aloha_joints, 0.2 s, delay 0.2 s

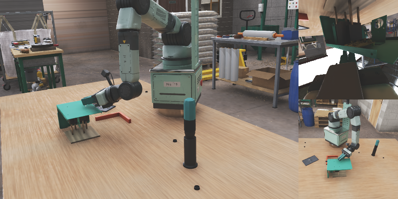R joints -74 61 2 113 -97 75 -10, 315 341 147, 96 -11 -27, 10 99 -6, 6. Camera -294 1335 479, 30 -91 -29, -95 -30 -5
[-1.290, 1.062, 0.035, 1.976, -1.694, 1.311, -0.170, 0.07]

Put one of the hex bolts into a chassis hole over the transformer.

[-1.296, 1.085, 0.031, 1.962, -1.691, 1.323, -0.170, 0.06]
